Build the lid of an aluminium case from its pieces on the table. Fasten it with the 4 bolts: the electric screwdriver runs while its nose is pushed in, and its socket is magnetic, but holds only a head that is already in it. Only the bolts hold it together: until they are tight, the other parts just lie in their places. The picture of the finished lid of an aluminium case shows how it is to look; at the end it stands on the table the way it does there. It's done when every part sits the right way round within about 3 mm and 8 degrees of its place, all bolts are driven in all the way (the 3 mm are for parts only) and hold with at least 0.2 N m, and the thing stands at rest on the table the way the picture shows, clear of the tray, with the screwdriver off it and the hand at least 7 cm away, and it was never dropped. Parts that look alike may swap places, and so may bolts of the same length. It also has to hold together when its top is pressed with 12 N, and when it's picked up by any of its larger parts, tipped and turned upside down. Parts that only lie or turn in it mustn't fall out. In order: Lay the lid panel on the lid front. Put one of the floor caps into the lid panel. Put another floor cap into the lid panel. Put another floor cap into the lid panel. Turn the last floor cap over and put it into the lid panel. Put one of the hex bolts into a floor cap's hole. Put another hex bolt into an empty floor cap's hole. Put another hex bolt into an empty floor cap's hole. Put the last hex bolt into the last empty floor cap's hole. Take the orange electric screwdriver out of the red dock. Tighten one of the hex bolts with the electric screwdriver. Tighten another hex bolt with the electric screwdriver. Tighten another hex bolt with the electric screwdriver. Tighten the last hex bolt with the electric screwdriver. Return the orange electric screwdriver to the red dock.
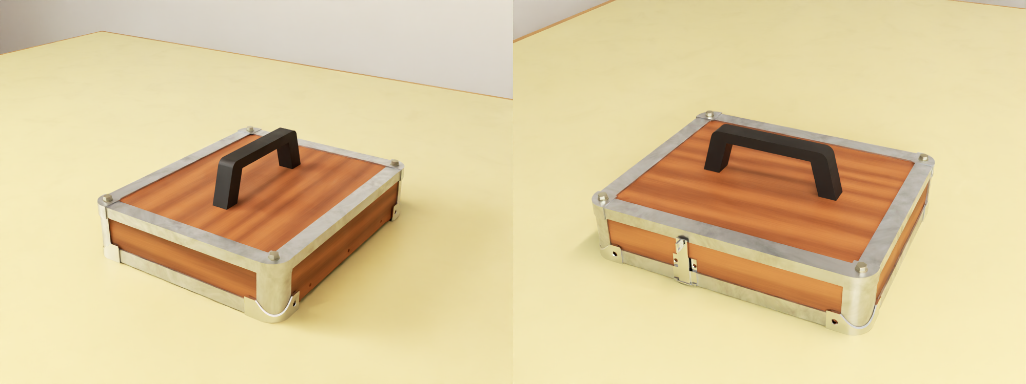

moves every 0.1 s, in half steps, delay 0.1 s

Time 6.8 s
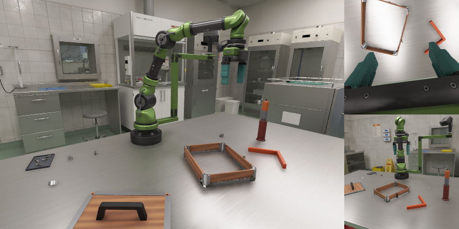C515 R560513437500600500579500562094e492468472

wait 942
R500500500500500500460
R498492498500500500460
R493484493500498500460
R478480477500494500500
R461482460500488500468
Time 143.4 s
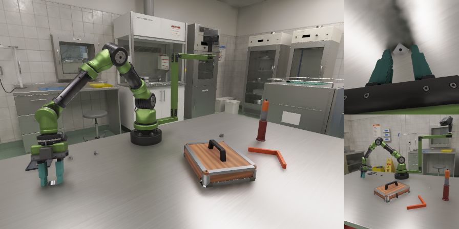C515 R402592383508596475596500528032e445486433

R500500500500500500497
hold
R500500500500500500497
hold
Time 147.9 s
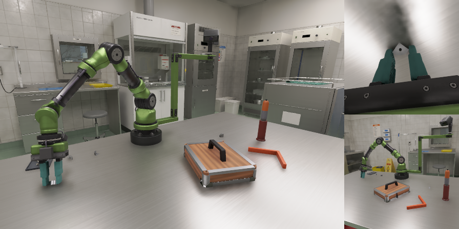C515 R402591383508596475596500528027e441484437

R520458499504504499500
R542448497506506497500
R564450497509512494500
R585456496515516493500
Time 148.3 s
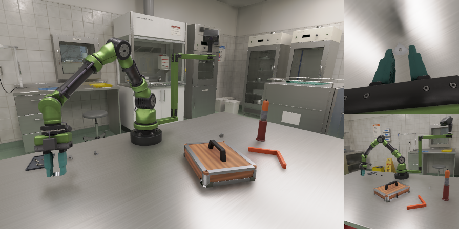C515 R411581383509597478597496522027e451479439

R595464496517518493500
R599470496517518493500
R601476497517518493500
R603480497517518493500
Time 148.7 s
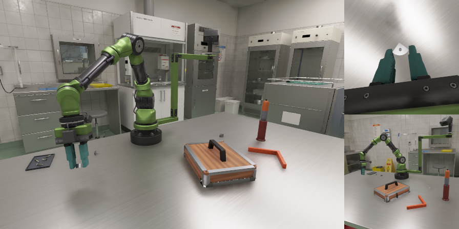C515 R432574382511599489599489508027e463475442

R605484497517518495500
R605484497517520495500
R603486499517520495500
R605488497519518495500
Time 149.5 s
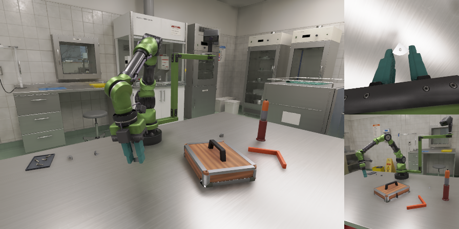C515 R478569381517598512596486475027e481477442

R601502499518518499500
R603504499518518499500
R603506499518518499500
R602510501518518501500
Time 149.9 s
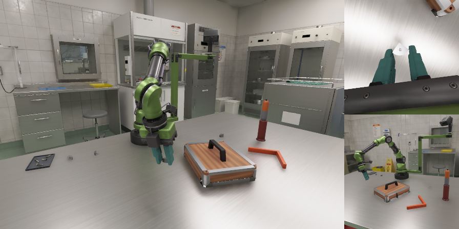C515 R501570381520595524591491461027e490483439

R602516503518518501500
R598520504516516501500
R584526504514514500500
R564530506510510500500
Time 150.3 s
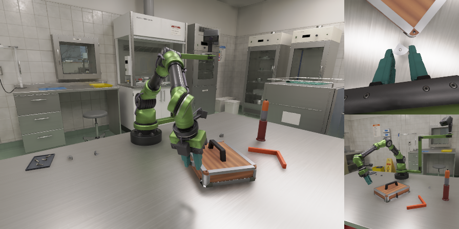C515 R520574382521592532587497450027e497490435

R537528506506506499500
R517520505
R504510501500500500500
hold
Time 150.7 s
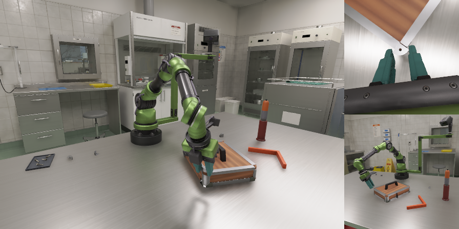C515 R527579383523591535585499447027e501495433

hold
hold
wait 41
R500504502502502500500
R501508504
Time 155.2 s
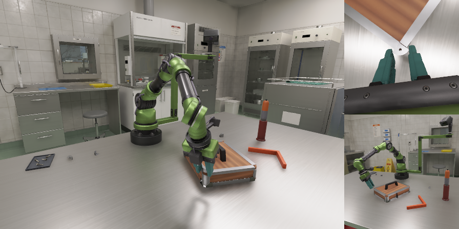C515 R527579383523591536585500447027e501495433

R501510504
R502510502
R502508502
R500504502
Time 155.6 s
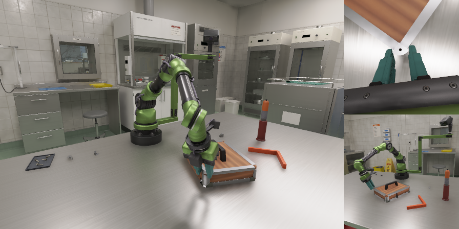C515 R527581383523590536584500446027e501496432

R500502502
hold
R500500502
R500500502500500500511
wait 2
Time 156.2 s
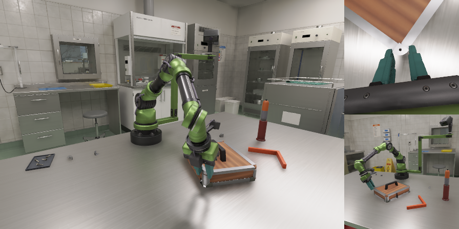C515 R527582384523590536584500446027e501496433

hold
hold
hold
hold
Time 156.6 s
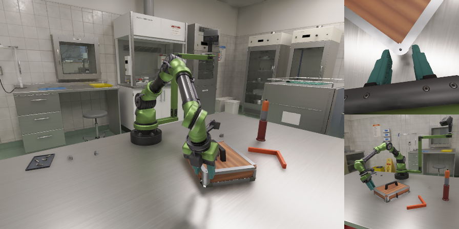C515 R527582384523590536584500446038e501496433

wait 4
Re483494493
hold
hold
hold
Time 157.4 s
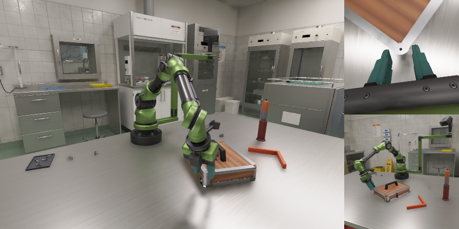C515 R527582384523590536584500446038e499495432

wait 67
R500496500
R500486500
R492476501
R478466504498500502500
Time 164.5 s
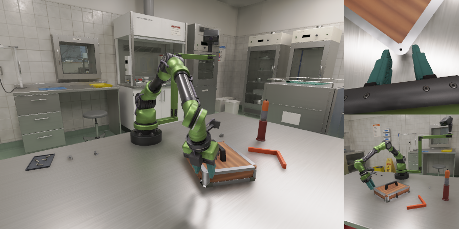C515 R527579384523590536584500446038e499494433

R455464508
R431466511497502505500
R411472515493504505500
R406478518493502505500
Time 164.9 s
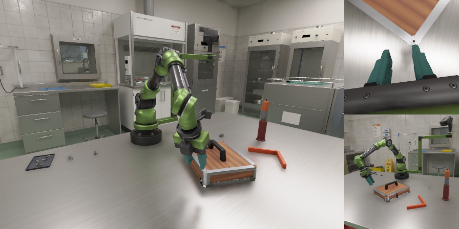C515 R515572386521592533584500445038e493485438

R404484518493502507500
R402490520493502507500
R401492525495504507500
R403494524495504507500
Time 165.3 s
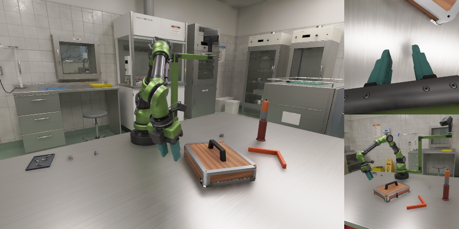C515 R497569390518594528583500444038e487479443

R403496524493502505500
R403500526493502505500
R403502528493502507500
R404500530493504507500
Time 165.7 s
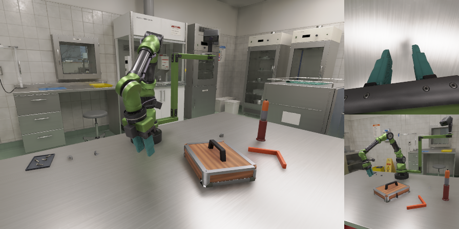C515 R473568396515596522581501441038e478472450

R406502532493504505500
R404504532495502505500
R404506534495502507500
R407506538493504507500
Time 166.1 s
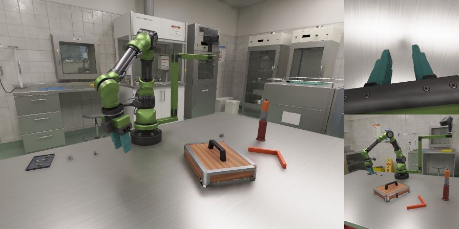C515 R451569403511598516580501440038e471469453

R407508540493504505500
R407510540493502505500
R407512540493502505500
R410514541493504507500
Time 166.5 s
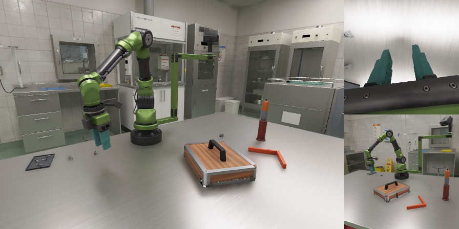C515 R431571412508599510578501438038e465468455

R410518543493504507500
R410518543493502505500
R412522543495502505500
R414528545493504505500
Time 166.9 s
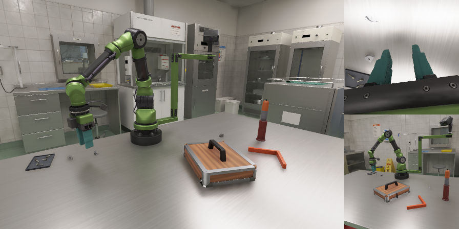C515 R411575421504600505577500436038e458470453

R422534541493502505500
R437538535495502505500e463520474
R457534523
R476528514e486518476
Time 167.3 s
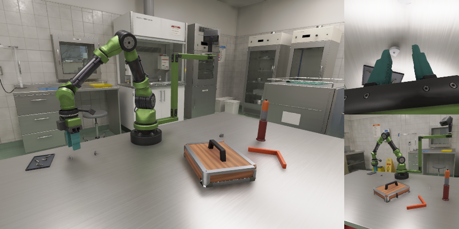C515 R395583430501600501575500434038e449474448

R491518506
R498508500
hold
hold
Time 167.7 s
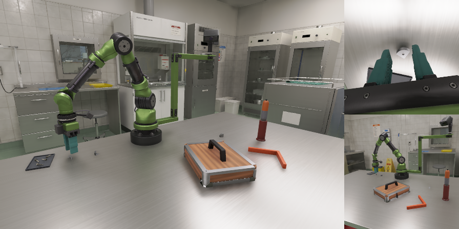C515 R393586431501600501575500434038e448475446

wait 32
R500502500
R500510500498500502500
R500516500
R500520500
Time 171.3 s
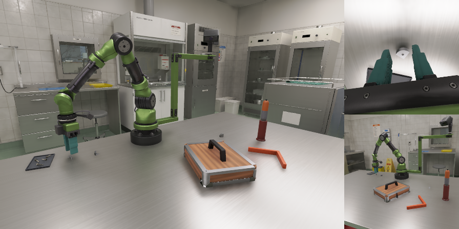C515 R393587431500600500575500434038e448476445

R500520500
R500518500
R500514500
R500508500
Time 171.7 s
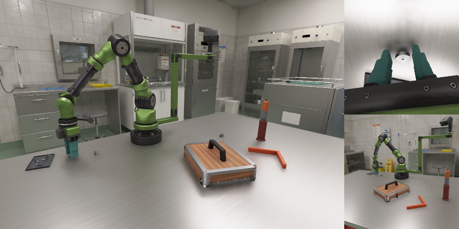C515 R393591431500600500575500434038e446477443

R500506500500500500497
hold
hold
hold
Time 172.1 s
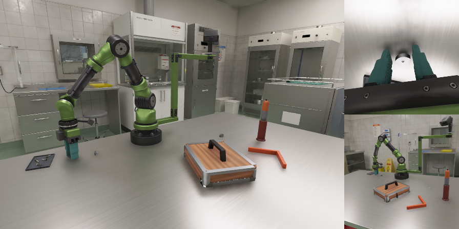C515 R393592431500600500575500434037e446478443

R500500500500500500497
hold
R500500500500500500497
hold
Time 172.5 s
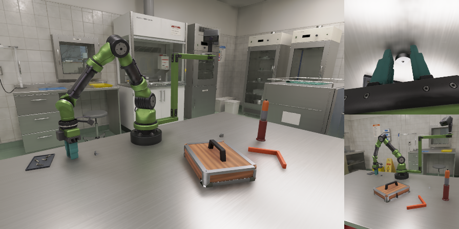C515 R393592431500600500575500434032e446478443

R500500500500500500497
hold
R500500500500500500497
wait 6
Re487492520
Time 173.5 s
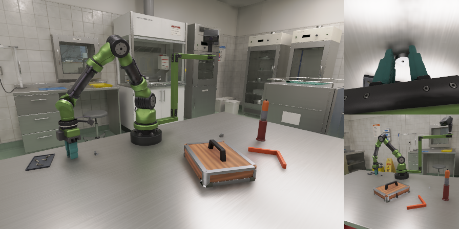C515 R393592431500600500575500434027e446478443

hold
hold
hold
hold
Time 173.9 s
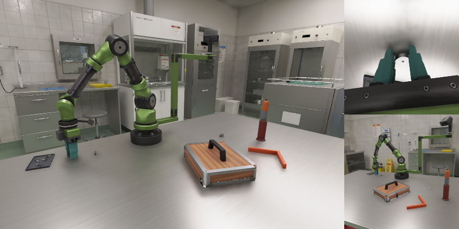C515 R393592431500600500575500434027e444477446

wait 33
R500498500
R500492500
R504482497e518494499
R515468493
R535458490
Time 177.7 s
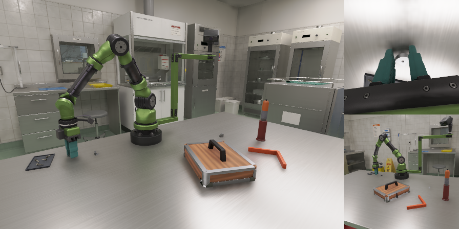C515 R394590431500600500575500434027e446476446

R560454484
R580456479500498500500
R589462477
R594468478500498500500
